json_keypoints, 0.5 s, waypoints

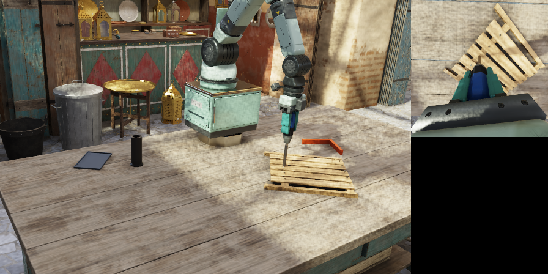R 392 2 169, 0 0 -100, -21 98 0, 32. Camera 1391 -1048 645, -77 54 -35, 56 83 4
{"arm": {"points": [392.3, 2.2, 288.9, 397.8, -23.6, 169.0, 386.7, 27.6, 168.9]}}

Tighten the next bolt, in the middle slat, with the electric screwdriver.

{"arm": {"points": [391.2, 2.5, 284.9, 395.9, -18.3, 164.9, 386.8, 23.2, 164.9]}}
